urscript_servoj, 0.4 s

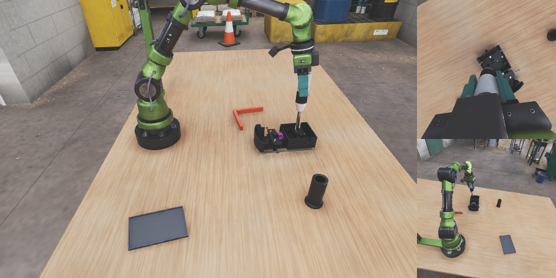R joints -9 29 -12 80 -20 73 -6, 513 -16 192, 17 -11 -98, -26 -96 6, 40. Camera 260 -793 579, -7 80 -60, 100 5 -5
servoj([-0.1589, 0.5035, -0.2104, 1.3896, -0.3562, 1.2727, -0.1093])
rq_move(147)

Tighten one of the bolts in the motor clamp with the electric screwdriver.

servoj([-0.1576, 0.5064, -0.2092, 1.4079, -0.3477, 1.2465, -0.1003])
rq_move(174)
